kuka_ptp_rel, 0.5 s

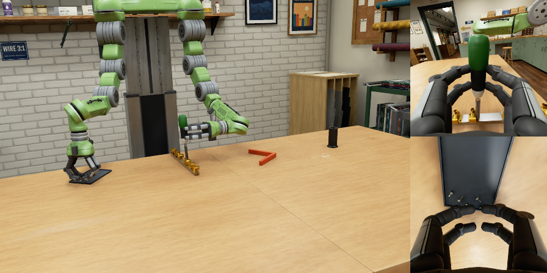R joints 26 11 28 56 35 -109 -53, 525 -411 780, 8 -4 -100, 47 88 0, 8, tips 18 -12 131, 18 12 131, -18 12 131, -18 -12 131. L joints 8 4 26 43 128 -116 14, 501 1 900, 5 -100 1, -99 -5 -13, 21, tips 19 18 145, 18 -19 145, -18 -19 145, -18 19 145. Torso joints 731. Base. Camera 1858 -417 1242, -91 34 -25, 36 93 -5

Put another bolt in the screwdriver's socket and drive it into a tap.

R: GRIP(8.1)
L: PTP_REL {A1 -0.12, A2 3.40, A3 -1.18, A4 -3.54, A5 -0.41, A6 0.35, A7 4.43}
L: GRIP(7.0)
